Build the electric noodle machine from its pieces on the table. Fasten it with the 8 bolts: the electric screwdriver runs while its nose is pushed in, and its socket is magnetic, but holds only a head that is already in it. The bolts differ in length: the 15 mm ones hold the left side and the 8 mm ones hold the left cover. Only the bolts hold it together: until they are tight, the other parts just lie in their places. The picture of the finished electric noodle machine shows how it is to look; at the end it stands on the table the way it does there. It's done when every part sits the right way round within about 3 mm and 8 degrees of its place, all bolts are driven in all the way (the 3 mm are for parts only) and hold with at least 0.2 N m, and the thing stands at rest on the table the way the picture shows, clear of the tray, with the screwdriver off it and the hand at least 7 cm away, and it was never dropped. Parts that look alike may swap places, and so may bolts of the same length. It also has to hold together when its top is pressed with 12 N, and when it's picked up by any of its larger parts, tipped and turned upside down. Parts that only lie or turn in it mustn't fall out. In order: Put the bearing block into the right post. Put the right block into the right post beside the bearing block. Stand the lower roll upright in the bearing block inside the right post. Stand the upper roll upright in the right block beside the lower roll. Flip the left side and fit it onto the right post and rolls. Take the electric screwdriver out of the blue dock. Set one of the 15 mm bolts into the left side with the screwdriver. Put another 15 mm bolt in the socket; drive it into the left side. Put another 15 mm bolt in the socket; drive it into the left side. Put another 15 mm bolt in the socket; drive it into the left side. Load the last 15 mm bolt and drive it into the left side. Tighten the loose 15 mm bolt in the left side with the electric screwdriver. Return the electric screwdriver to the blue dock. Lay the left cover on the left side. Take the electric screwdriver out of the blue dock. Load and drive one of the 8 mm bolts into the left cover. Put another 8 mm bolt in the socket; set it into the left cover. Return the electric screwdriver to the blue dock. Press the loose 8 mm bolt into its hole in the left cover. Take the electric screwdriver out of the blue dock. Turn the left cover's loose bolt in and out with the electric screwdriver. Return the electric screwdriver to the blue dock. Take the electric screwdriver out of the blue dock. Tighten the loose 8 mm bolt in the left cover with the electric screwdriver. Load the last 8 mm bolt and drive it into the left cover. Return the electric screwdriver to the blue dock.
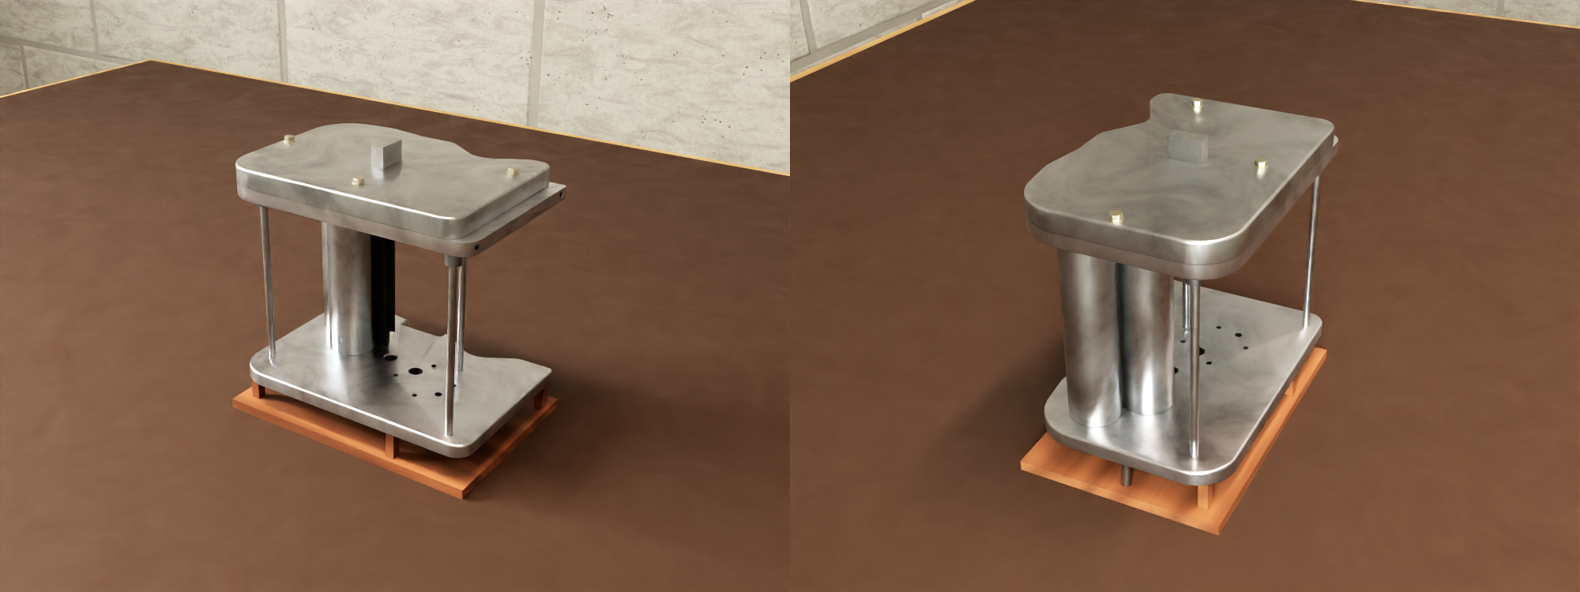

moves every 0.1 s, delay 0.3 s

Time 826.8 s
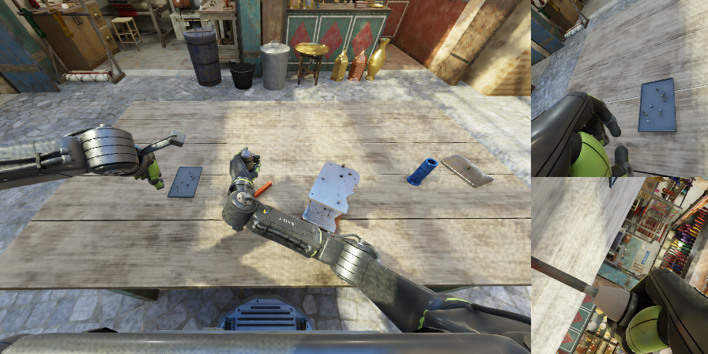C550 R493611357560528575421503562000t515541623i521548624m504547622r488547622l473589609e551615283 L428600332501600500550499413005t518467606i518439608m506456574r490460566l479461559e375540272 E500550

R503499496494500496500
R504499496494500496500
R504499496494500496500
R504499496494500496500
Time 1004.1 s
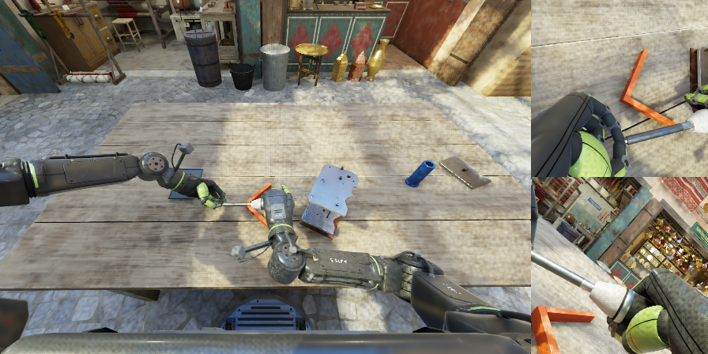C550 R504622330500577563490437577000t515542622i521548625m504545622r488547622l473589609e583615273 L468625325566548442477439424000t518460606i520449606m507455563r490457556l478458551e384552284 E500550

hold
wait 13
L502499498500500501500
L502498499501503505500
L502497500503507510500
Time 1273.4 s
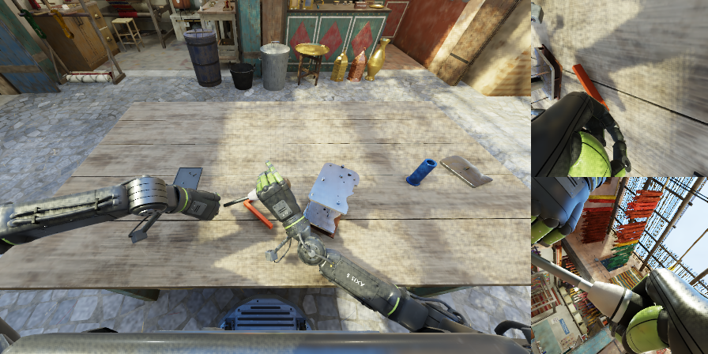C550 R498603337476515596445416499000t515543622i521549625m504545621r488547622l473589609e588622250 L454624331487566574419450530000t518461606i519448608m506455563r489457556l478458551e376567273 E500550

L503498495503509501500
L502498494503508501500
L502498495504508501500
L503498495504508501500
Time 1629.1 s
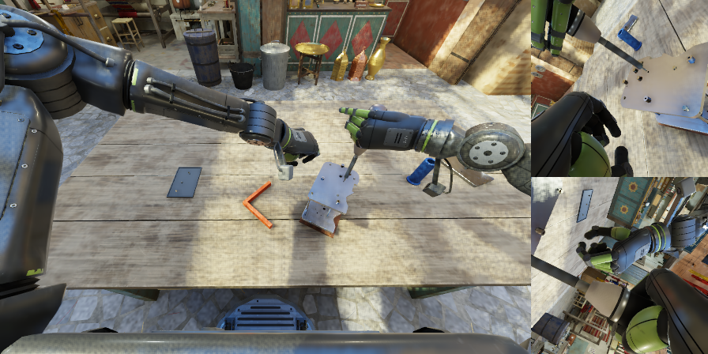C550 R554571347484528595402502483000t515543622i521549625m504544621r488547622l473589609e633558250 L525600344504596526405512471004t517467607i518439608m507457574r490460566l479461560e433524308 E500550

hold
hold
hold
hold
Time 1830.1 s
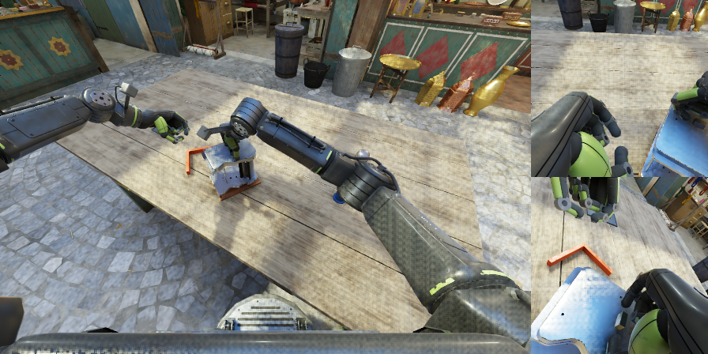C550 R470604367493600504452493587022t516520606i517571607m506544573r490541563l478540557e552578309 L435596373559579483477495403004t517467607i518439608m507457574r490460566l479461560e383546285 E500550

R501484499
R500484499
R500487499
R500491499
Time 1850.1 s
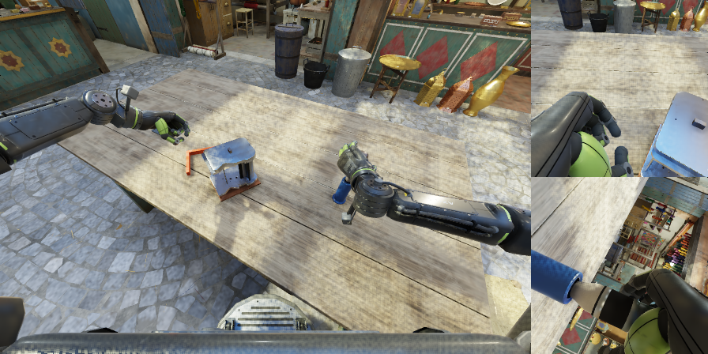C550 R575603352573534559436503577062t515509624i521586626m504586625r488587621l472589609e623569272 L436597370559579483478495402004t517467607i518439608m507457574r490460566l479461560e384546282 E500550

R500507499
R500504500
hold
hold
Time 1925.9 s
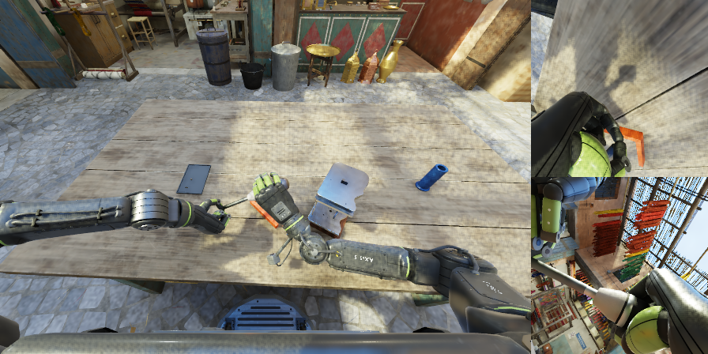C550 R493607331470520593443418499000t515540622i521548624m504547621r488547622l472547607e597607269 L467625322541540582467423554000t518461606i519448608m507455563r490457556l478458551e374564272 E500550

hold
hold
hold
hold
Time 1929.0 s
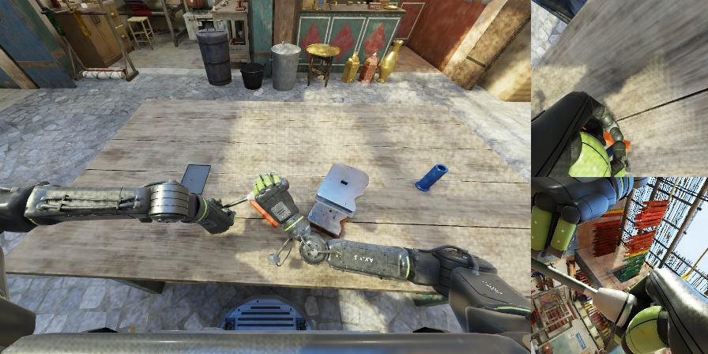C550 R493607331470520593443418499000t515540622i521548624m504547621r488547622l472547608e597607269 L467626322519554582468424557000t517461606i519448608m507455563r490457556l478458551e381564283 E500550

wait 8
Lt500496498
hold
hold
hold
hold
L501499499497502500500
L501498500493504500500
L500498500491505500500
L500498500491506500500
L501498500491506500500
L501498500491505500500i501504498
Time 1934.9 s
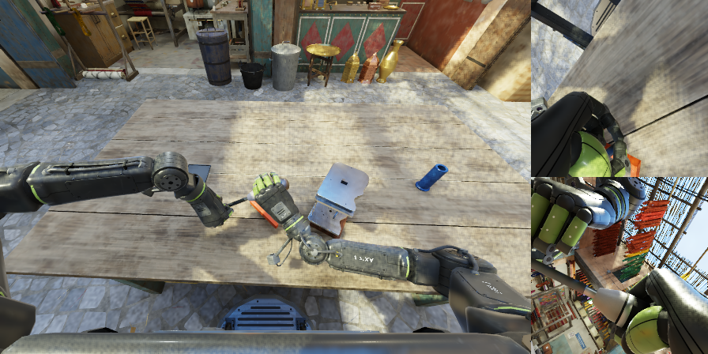C550 R493607331470520593443418499000t515540623i521548624m504547621r488547622l472547608e597607269 L467626321530573561479443579000t518460606i519448608m507455563r490457556l478458551e383559285 E500550

hold
hold
Rl499498499
hold
hold
hold
hold
hold
hold
hold
hold
hold
hold
Rl498498500
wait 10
L500499499499498503500
L499498499498496506500e508494510
Re500500502 L498499499498497505500
L498500498
L497500499
L497503498i500503498
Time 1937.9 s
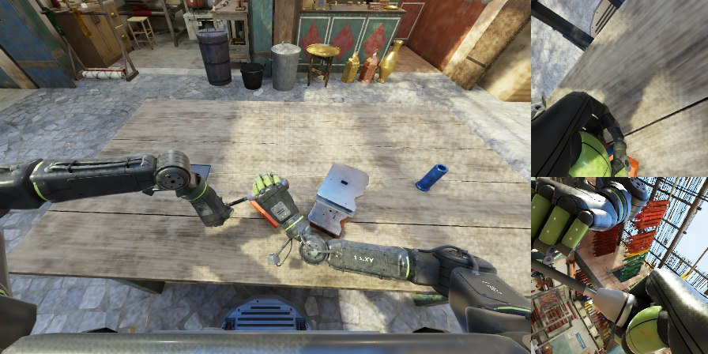C550 R493607331470520593443418499000t515540623i521548624m504547621r488547622l472547608e597608269 L466626321524576561479443579000t518460606i519448608m507455563r490457556l478458551e385557287 E500550

L499501499t500497499i500504498m499501501r500501501l501501501
Lt500496498
hold
Lm500499499r500499499
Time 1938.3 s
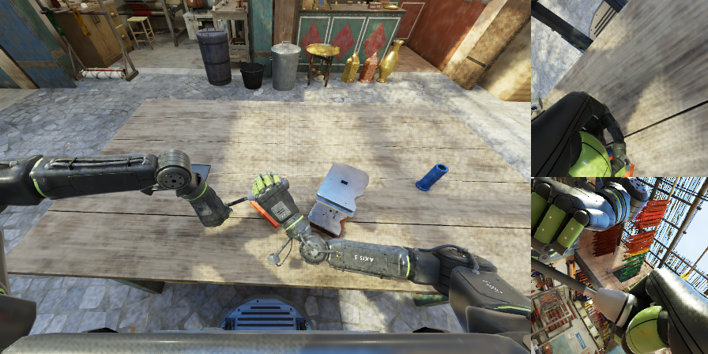C550 R493607331470520593443418499000t515540623i521548624m504547621r488547622l472547608e597607269 L465626321524576560479444580000t518459606i519448608m507455563r490457556l478458551e384557287 E500550

L500499499i501505497l500499499
hold
hold
hold
hold
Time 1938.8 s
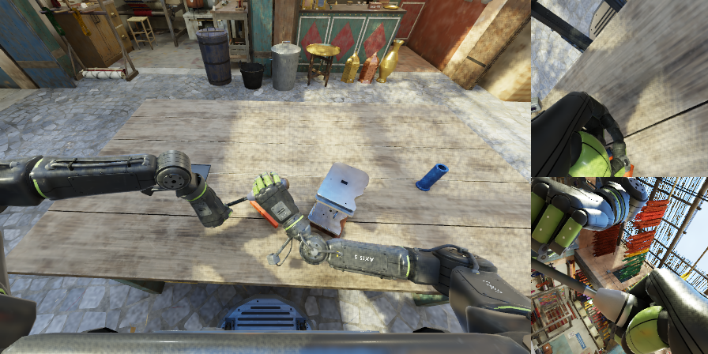C550 R493607331470520593443418499000t515540623i521548624m504547621r488547622l472547608e597607269 L465626321524576560479443580000t518459606i519448608m506455563r490457556l478458551e384557287 E500550

hold
hold
hold
hold
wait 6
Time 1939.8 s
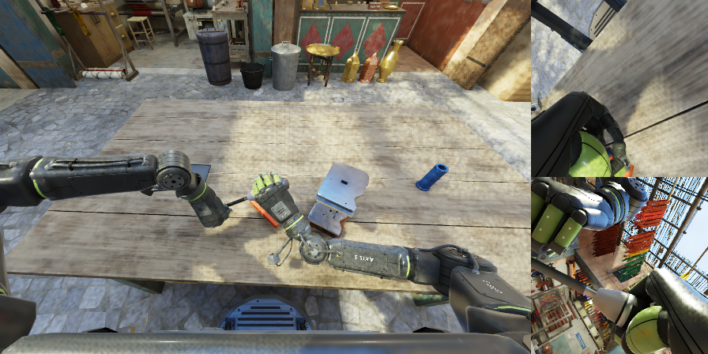C550 R493607331470520593443418499000t515540623i521548624m504547621r488547622l472547608e597607269 L465626321524576560479443580000t518459606i519449608m506455563r490457556l478458551e384557287 E500550

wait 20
Ri498482490
hold
hold
Ri498483491
hold
hold
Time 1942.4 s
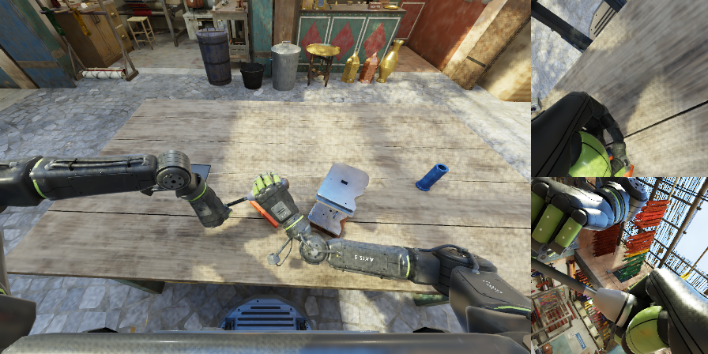C550 R493607331470520593443418499000t515540623i521547623m504547621r488547622l472547608e597607269 L465626321524576560479443580000t518459606i519449608m506455563r490457556l478458551e384557287 E500550

hold
hold
hold
hold
Rt506524490
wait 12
Li501504497
Lt500500499i500500498m500500502r500502502l500501501
Lt500505501i499494500m500501505r500501504l501501504
Lt500508502i499491500m500502510r500502509l501502508
Lt500507501l501502507
Lr500501505
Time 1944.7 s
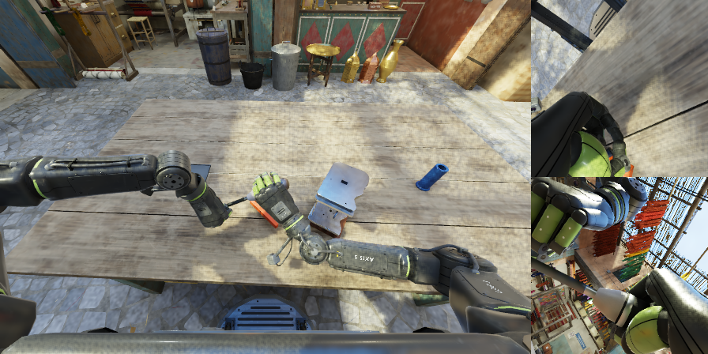C550 R493607331470520593443418499000t515540623i521548624m504547621r488547622l472547608e597607269 L465626321524576560479443580000t518460605i519448607m506455564r490458557l478458551e384557287 E500550

Lm500500502
Lm500500502r500500501l500500501
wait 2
L500498499
L499497497
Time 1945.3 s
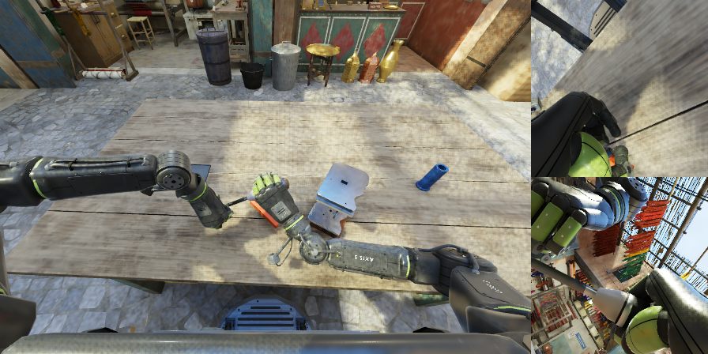C550 R493607331470520593443418499000t515540623i521548624m504547621r488547622l472547608e597607269 L465626321524576560479443580004t518467606i518439608m506457574r490459566l479461559e384557287 E500550

L497494495
L495491492
L493488489
L489484486
R501497499l499497499 L489484485
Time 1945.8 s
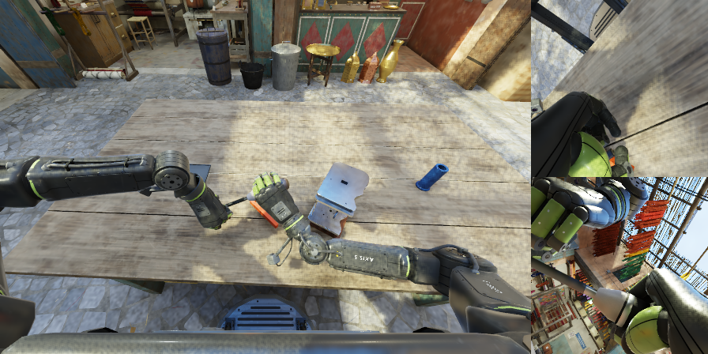C550 R493607331470520593443418499000t515540623i521548624m504547621r488547622l472547608e597607269 L464625320524576560479443580004t518467606i518439608m506457574r490459566l479461560e383556286 E500550

R500492498 L493490490
R500484498
R501475499
R502466499
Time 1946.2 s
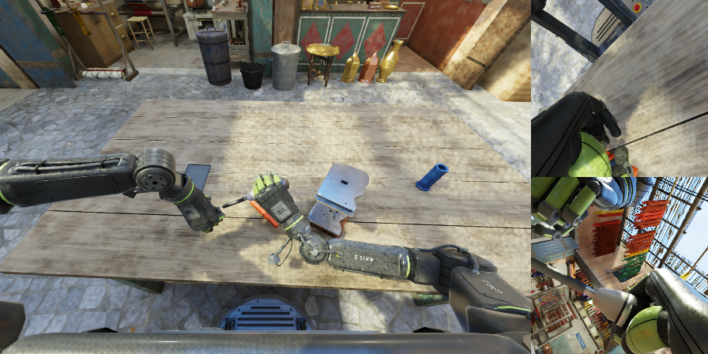C550 R493606331470520593443418499000t515540623i521548624m504547621r488547622l472547608e597607269 L460620315524576560479443580004t518467606i518439608m506457574r490459566l479461560e379554280 E500550

R501458500e503487513 L501499499
R500453500 L502499499500499500500
R501450498e501480520 L504498500499497500500
R502448497 L507497502498495500500
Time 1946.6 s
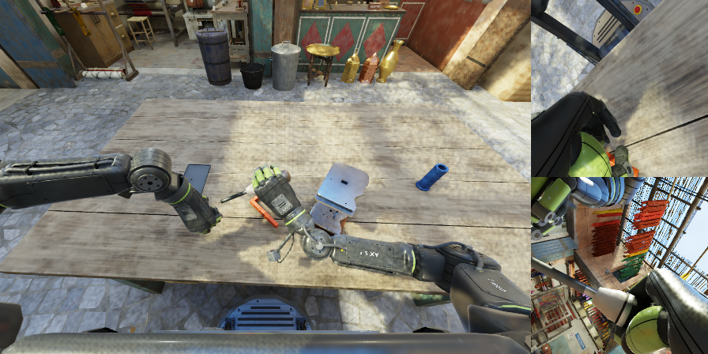C550 R493597331470520593443418499000t515540623i521548624m504547621r488547622l473547608e598605271 L460619315524576560479443580004t518467606i518439608m506457574r490459566l479461560e378554280 E500550

R502449497e499474524 L512496503496492500500
R502451498 L516495504495488499500
R505456499500500498500l498498500 L520494505493485498500
R509462501501500495500e510463514 L522494506492483498500
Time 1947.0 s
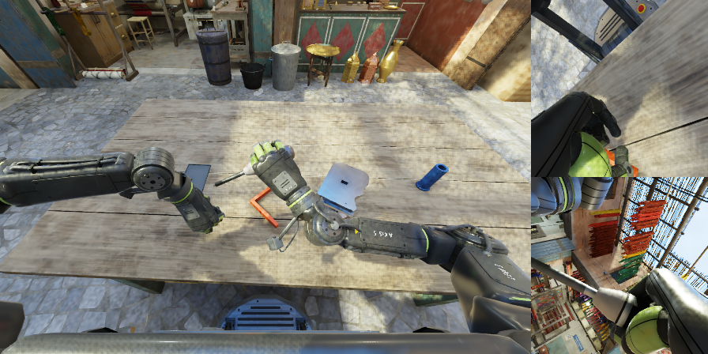C550 R494577331470520593443418499000t515540623i521548624m504547621r488547622l473547608e599597279 L461619315521577560476445580004t518467606i518439608m506457574r490459566l479461560e380554281 E500550

R516472503501499491500 L523494507492482498500
R522480505500499488500 L523493507493482498500
R528488506500499485500l498498499 L523493507493483498500
R531493507501498482500 L522493507492483498500
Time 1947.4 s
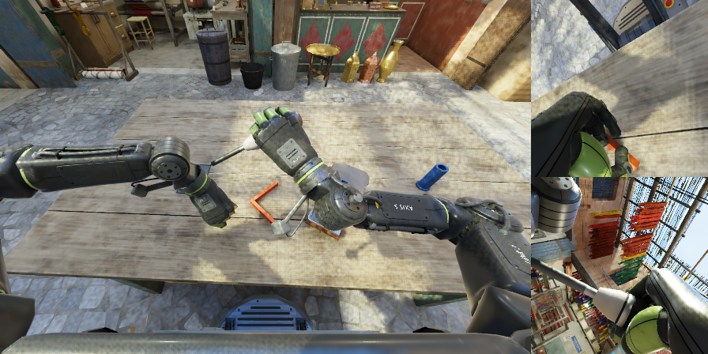C550 R495558331470521593440420499000t515540623i521548624m504547621r488547622l472547608e600584287 L468617317511583555458453578004t518467606i518439608m506457574r490459566l479461560e386553289 E500550

R531496508501498481500 L521494507492483498500
R531495508501499482500 L519494508492483498500
R531495508500499482500 L519493509493483498500
R532496508500498482500 L519493510493482498500
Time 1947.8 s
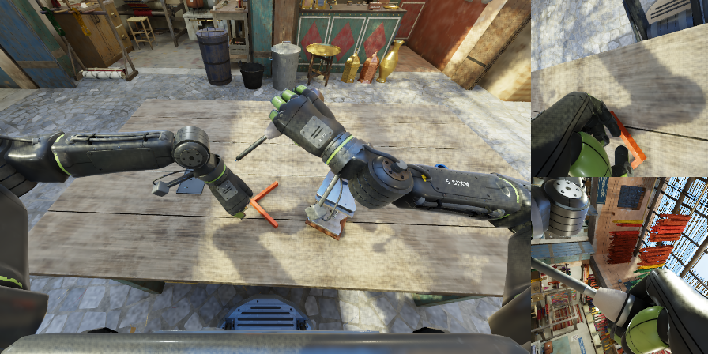C550 R506554334474526593424435496000t515540623i521548624m504547621r488547622l472547608e613566281 L478615320500589546438464569004t518467606i518439608m506457574r490459566l479461560e394553296 E500550

R531497508500498482500 L520494509493482497500
R529499508500498482500m501498500 L521494509493483496500
R527501508501499482500e505467478 L520493509495484495500e513498507
R527502508501499482500 L518493509496483494500
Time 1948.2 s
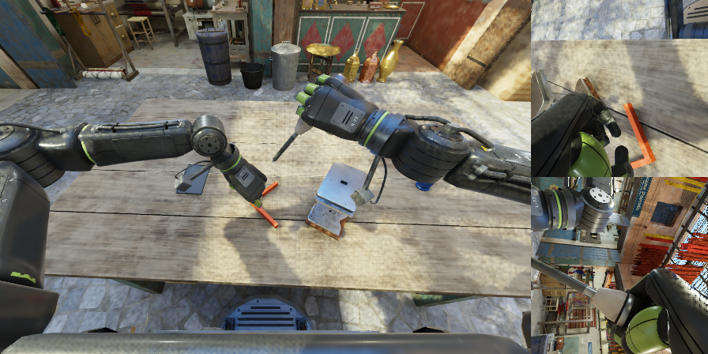C550 R520553338479531593410458494000t515540623i521548624m504547621r488547622l472547608e623551267 L486613324491594534421473554004t518467606i518439608m506457574r490459566l479461560e401553301 E500550

R528502508500499482500m500498499 L517493508496483493500
R527504507500499483500 L518494507496483493500
R522510505501499486500e500492491 L518495507497483493500
R515518503500499489500t505524490 L518495508497483492500
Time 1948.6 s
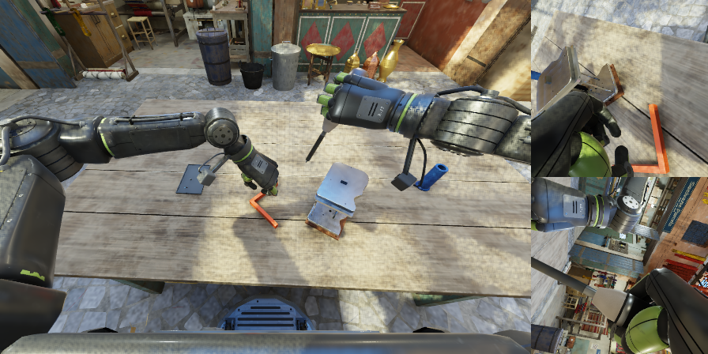C550 R533554342486534593402483491000t515540623i521548624m505546622r488547622l472547608e626538257 L494611328490597523408483534004t518467606i518439608m506457574r490459566l479461560e406553304 E500550

R509524502500499493500e503516502 L518494509497483492500
R504524501500500496500 L518493510497482492500e508497504
R502522498e503518503 L518493509497482492500
R499515497 L519492507497483492500
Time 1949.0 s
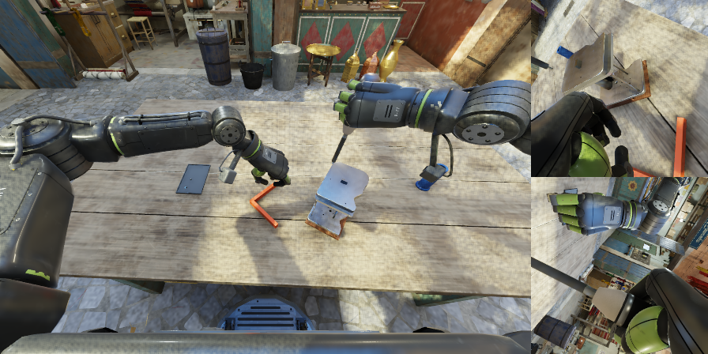C550 R544559345491535593401503490000t515540623i521548624m505546622r488547622l472547608e626533252 L503609331496599515401494510004t518467606i518439608m506457574r490459566l479461560e410554306 E500550

R498510497l499497499 L518493507497483493500
R497506498e500507502 L517495507497483493500
L516495506497484493500
Ri498482491 L514495504497487494500
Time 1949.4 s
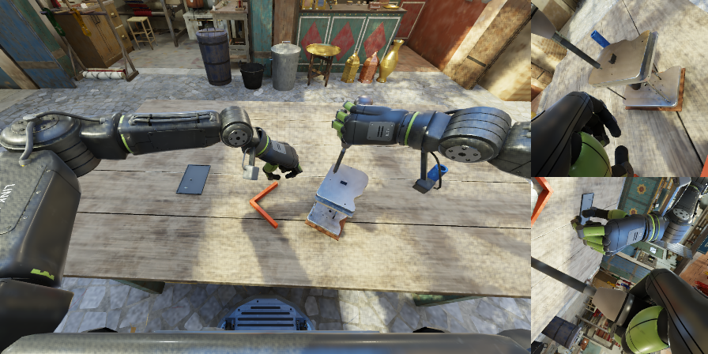C550 R545569345493535593401506490000t515540623i521548624m505546622r488547622l472547608e627541253 L511606335504599510401505484004t518467606i518439608m506457574r490459566l479461560e413552307 E500550

L510496502498491496500
Rl498498500 L506497501499494497500
hold
hold
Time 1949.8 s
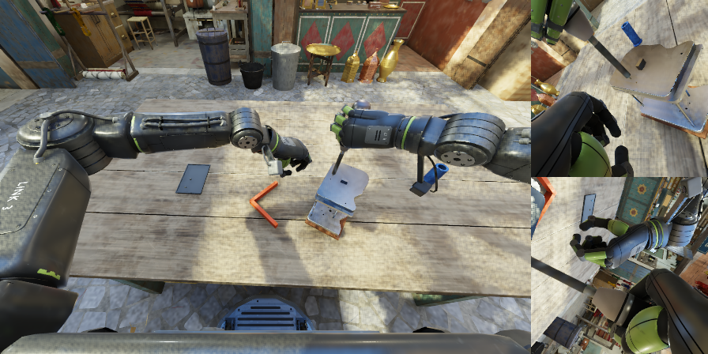C550 R545571345493535593401506490000t515540623i521548624m505546622r488547622l473547607e627542253 L519604338511599506408513462004t518467606i518439608m506457574r490459566l479461560e417553308 E500550

L499499499
hold
hold
hold
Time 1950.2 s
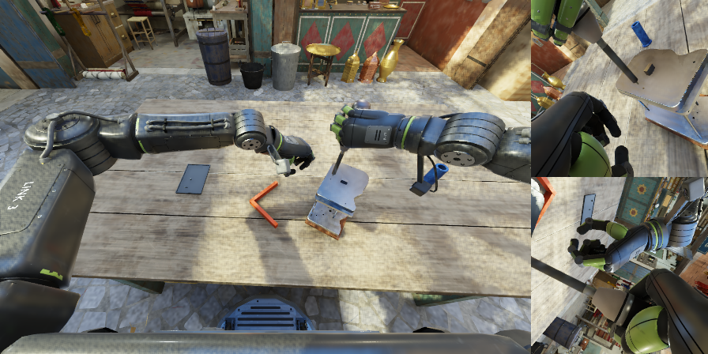C550 R545571345493535593401506490000t516540623i521549624m505546622r488547622l472547608e627542253 L521604338513599506411515457004t518467606i518439608m506457574r490459566l479461560e418553309 E500550

hold
Rl499497499
hold
hold
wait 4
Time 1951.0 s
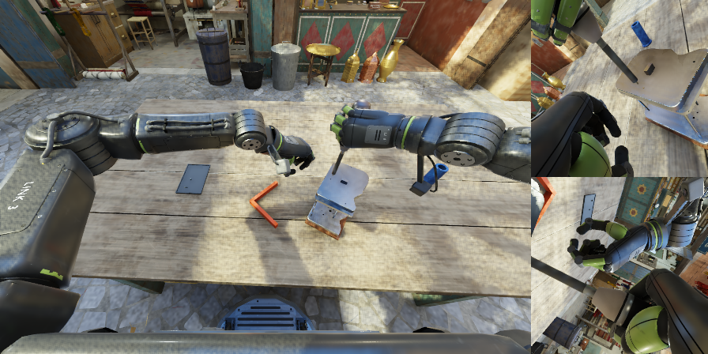C550 R545571345493535593401506490000t516540623i521549624m505546622r488547622l473547608e627542253 L521604338513599506411515457004t518467606i518439608m506457574r490459566l479461560e418553309 E500550

hold
hold
hold
hold
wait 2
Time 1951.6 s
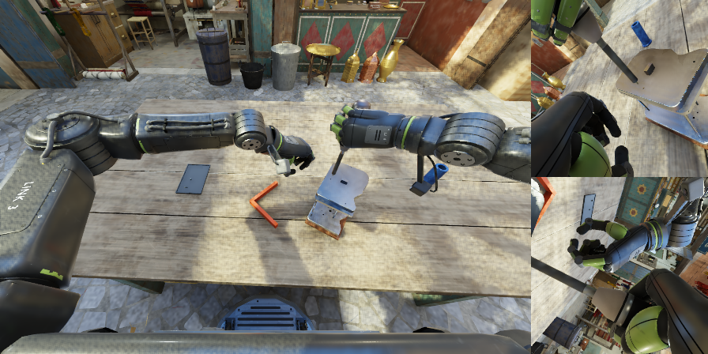C550 R545571345493535593401506490000t516540623i521549624m505546622r488547622l473547608e627542253 L521604338513599506411515457004t518467606i518439608m506457574r490459566l479461560e418553309 E500550

hold
hold
hold
Rt504524490
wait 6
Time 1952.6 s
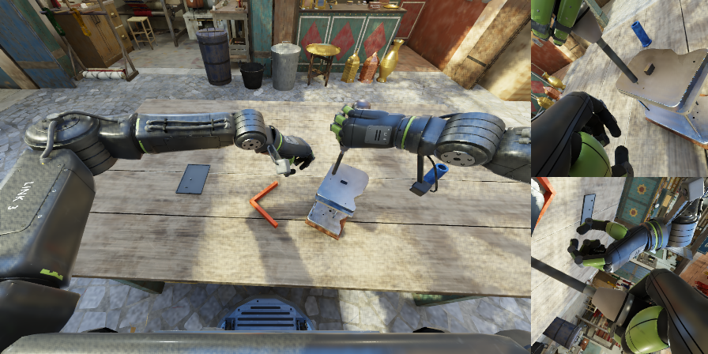C550 R545571345493535593401506490000t516540623i521549624m505546622r488547622l473547608e627542253 L521604338513599506411515457004t518467606i518439608m506457574r490459566l479461560e418553309 E500550

hold
hold
hold
hold
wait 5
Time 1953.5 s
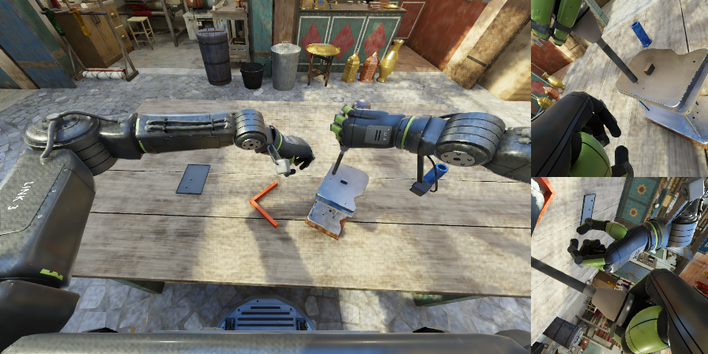C550 R545571345493535593401506490000t516540623i521549624m505546622r488547622l473547608e627542253 L521604338513599506411515457004t518467607i518439608m506457574r490459566l479461560e418553309 E500550

hold
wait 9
Rl498498500
hold
hold
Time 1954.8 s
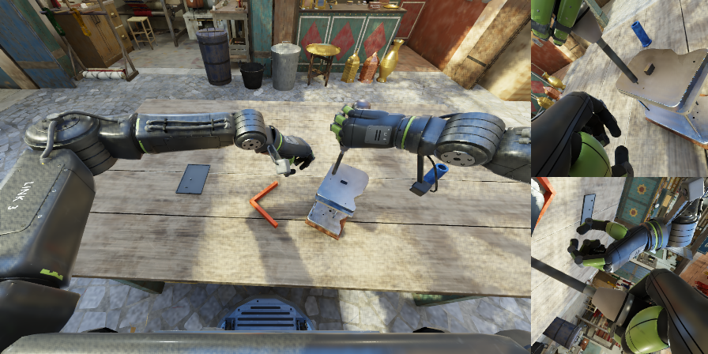C550 R545571345493535593401506490000t516540623i521549624m505546622r488547622l472547608e627542253 L521604338513599506411515457004t518467606i518439608m506457574r490459566l479461560e418553309 E500550

hold
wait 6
Rl499497499
hold
hold
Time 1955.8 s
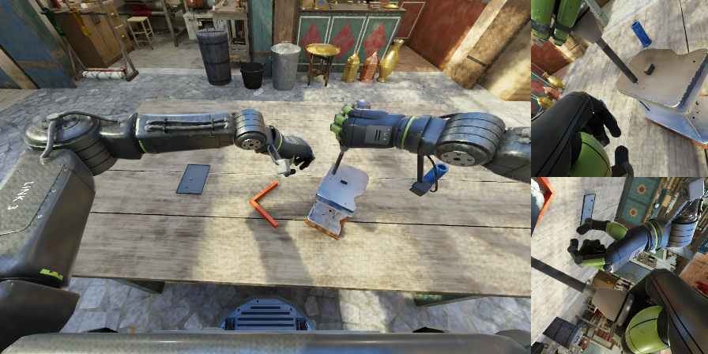C550 R545571345493535593401506490000t516540623i521549624m505546622r488547622l472547608e627542253 L521604338513599506411515457004t518467606i518439608m506457574r490459566l479461560e418553309 E500550

hold
hold
hold
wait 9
R497499497
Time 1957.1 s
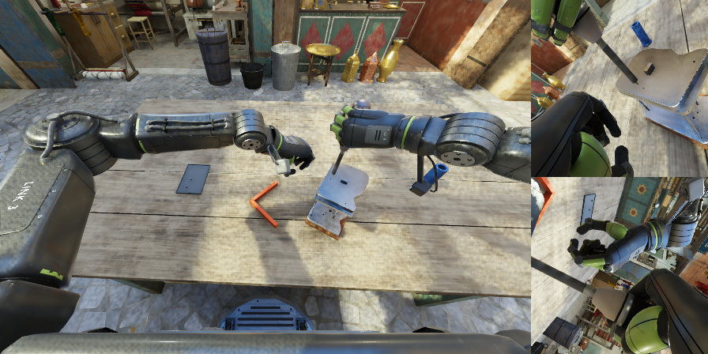C550 R545571345493535593401506490000t516540623i521549624m505546622r488547622l473547608e627542253 L521604338513599506411515457004t518467607i518439608m506457574r490459566l479461560e418553309 E500550

R495502495
R495502495
hold
R498499498
hold
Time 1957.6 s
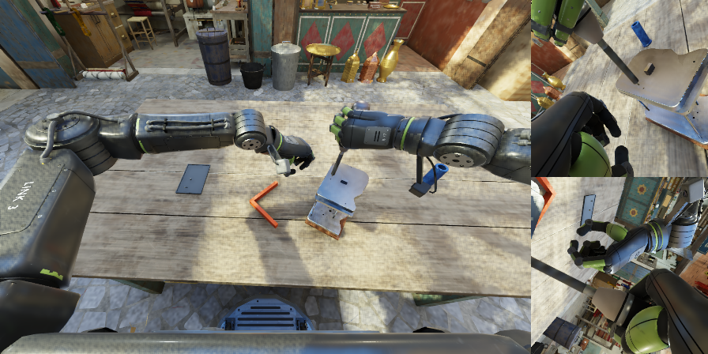C550 R544572344493535593401506490000t516540623i521549624m505546622r488547622l473547608e627543253 L521604338513599506411515457004t518467607i518439608m506457574r490459566l479461560e418553309 E500550

hold
hold
hold
hold
